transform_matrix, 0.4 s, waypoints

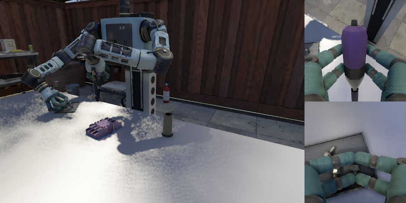R 468 -97 12, -28 60 -75, 91 42 0, 0, tips 19 -7 109, 19 6 109, -19 7 108, -19 -7 108. L 353 64 179, -59 -37 -71, -53 85 0, 27, tips 18 20 130, 19 -23 131, -19 -23 131, -19 21 130. Base. Camera 998 734 375, -82 -47 -34, -50 87 1
right matrix: -0.315 0.908 -0.276 0.468 0.678 0.419 0.604 -0.097 0.664 0.003 -0.748 0.012; gripper: 0.000; thumb: 0.019 -0.007 0.109; index: 0.019 0.006 0.109; middle: -0.019 0.007 0.108; ring: -0.019 -0.007 0.108
left matrix: -0.606 -0.531 -0.592 0.353 -0.378 0.847 -0.374 0.064 0.700 -0.003 -0.714 0.179; gripper: 0.027; thumb: 0.018 0.020 0.130; index: 0.019 -0.023 0.131; middle: -0.019 -0.023 0.131; ring: -0.019 0.021 0.130
base: 0.000 0.000 0.000

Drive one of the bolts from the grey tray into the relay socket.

right matrix: -0.313 0.908 -0.279 0.467 0.676 0.419 0.606 -0.097 0.667 0.001 -0.745 0.009; thumb: 0.019 -0.005 0.108; index: 0.019 0.004 0.107; middle: -0.019 0.004 0.107; ring: -0.019 -0.005 0.107
left matrix: -0.840 0.043 -0.541 0.330 0.036 0.999 0.024 0.060 0.542 0.001 -0.841 0.143; gripper: 0.012; thumb: 0.019 -0.003 0.120; index: 0.020 0.015 0.111; middle: -0.019 0.017 0.106; ring: -0.018 -0.018 0.106
